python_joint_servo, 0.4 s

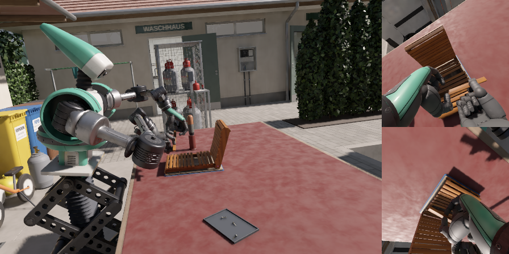R joints 72 22 -82 130 28 -104 -71, 422 9 134, 95 -11 -28, -24 29 -93, 0, tips 18 36 106, 19 53 108, 6 45 63, -10 43 56, -22 42 51. L joints 100 53 -86 129 71 -77 79, 428 73 163, -22 -17 -96, -97 5 22, 13, tips 18 -27 107, 18 -67 108, 6 -43 74, -10 -40 66, -21 -39 59. Torso joints 198. Base. Camera 359 -1144 481, 12 97 -22, 99 -14 -9
right.servo_j([1.259, 0.385, -1.431, 2.272, 0.488, -1.822, -1.244])
right.gripper.move(0.000)
right.move_thumb(0.018, 0.036, 0.106)
right.move_index(0.019, 0.053, 0.108)
right.move_middle(0.006, 0.045, 0.063)
right.move_ring(-0.010, 0.043, 0.056)
right.move_little(-0.022, 0.042, 0.051)
left.servo_j([1.747, 0.927, -1.502, 2.250, 1.239, -1.352, 1.382])
left.gripper.move(0.013)
left.move_thumb(0.018, -0.027, 0.107)
left.move_index(0.018, -0.067, 0.108)
left.move_middle(0.006, -0.043, 0.074)
left.move_ring(-0.010, -0.040, 0.066)
left.move_little(-0.021, -0.039, 0.059)
torso.move(0.198)
base.move(0.000, 0.000, 0.000)

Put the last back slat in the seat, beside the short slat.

right.move_thumb(0.020, 0.041, 0.104)
right.move_index(0.020, 0.049, 0.105)
right.move_little(-0.021, 0.041, 0.051)
left.servo_j([1.709, 0.941, -1.523, 2.282, 1.183, -1.318, 1.407])
left.move_ring(-0.010, -0.040, 0.065)
left.move_little(-0.021, -0.039, 0.060)
